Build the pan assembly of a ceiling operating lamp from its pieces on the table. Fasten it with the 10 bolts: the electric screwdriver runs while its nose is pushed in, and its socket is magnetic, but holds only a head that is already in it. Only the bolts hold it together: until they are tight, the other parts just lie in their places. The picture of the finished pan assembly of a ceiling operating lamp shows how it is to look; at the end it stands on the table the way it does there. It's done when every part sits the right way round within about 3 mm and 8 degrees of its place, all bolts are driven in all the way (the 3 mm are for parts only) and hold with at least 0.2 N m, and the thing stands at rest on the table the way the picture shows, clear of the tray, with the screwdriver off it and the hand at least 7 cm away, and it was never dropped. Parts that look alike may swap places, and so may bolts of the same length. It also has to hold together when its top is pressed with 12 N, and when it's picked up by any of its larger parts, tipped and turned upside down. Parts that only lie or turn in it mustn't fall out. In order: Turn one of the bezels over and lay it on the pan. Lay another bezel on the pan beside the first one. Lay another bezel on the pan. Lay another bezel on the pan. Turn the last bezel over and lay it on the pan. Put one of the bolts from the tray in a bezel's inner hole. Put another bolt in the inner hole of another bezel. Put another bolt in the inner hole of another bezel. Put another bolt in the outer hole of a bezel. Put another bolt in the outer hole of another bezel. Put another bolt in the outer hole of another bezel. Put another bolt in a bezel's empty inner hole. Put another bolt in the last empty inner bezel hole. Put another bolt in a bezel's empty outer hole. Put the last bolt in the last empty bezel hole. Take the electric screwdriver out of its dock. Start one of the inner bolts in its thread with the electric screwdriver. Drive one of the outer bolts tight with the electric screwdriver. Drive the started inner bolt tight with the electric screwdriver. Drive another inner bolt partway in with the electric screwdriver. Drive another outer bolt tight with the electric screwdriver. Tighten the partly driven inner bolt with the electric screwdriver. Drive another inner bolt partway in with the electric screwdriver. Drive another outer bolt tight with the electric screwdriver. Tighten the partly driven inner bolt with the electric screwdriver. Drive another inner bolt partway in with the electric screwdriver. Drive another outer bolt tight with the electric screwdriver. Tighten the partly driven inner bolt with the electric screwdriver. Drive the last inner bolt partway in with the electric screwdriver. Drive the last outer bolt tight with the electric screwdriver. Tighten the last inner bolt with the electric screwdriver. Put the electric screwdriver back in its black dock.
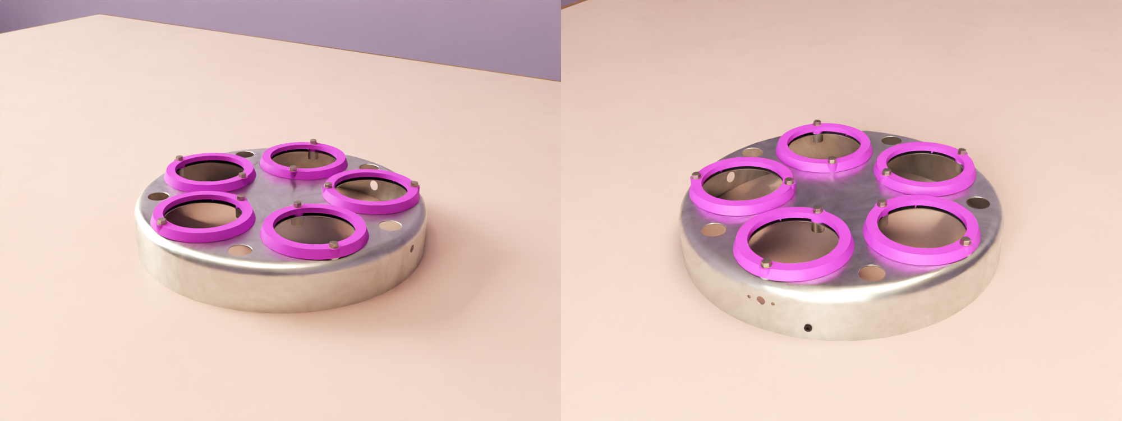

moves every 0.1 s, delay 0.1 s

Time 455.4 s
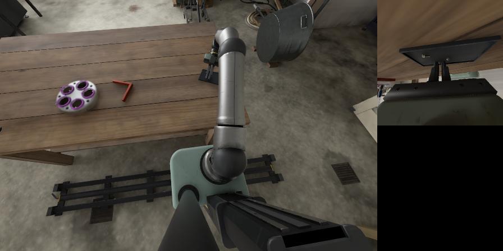C566 R528651404470569434592502461006e539577360

R499471501509500497500
R499465501515500494500
R499464500520500491500
R500467499521500491500
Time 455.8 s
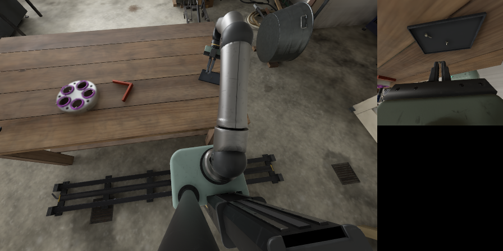C566 R527638405475581447592503461006e537561353

R501476499515500493500
R501488500508500496500
R500496501
R500498500501500500500
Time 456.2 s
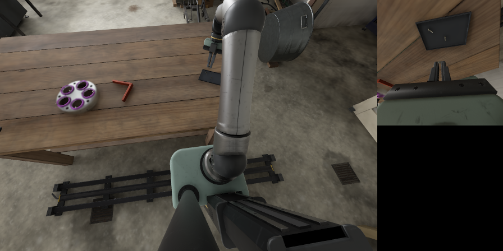C566 R527630404483592464592502462006e533544341

hold
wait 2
B500501500
B500507500
B501517500
